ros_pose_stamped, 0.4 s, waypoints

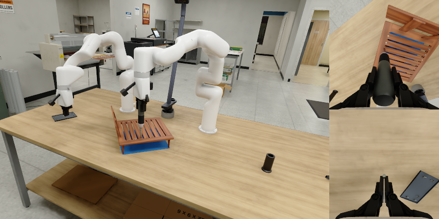R 504 -489 110, 8 0 -100, 0 -100 0, 2. L 499 57 269, 1 0 -100, -50 -87 0, 32. Camera 1315 540 646, -85 -37 -38, -42 91 5
right_pose: {position: {x: 0.5041, y: -0.4895, z: 0.1098}, orientation: {x: 0.999, y: 0.000, z: 0.041, w: 0.002}}
right_gripper: {position: 0.0019}
left_pose: {position: {x: 0.4990, y: 0.0574, z: 0.2686}, orientation: {x: 0.966, y: -0.259, z: 0.004, w: 0.000}}
left_gripper: {position: 0.0318}

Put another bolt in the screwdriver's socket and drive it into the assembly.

right_pose: {position: {x: 0.5250, y: -0.4375, z: 0.1193}, orientation: {x: 0.949, y: 0.295, z: 0.107, w: -0.037}}
right_gripper: {position: 0.0000}
left_pose: {position: {x: 0.4990, y: 0.0575, z: 0.2636}, orientation: {x: 0.966, y: -0.259, z: 0.005, w: 0.000}}
left_gripper: {position: 0.0000}
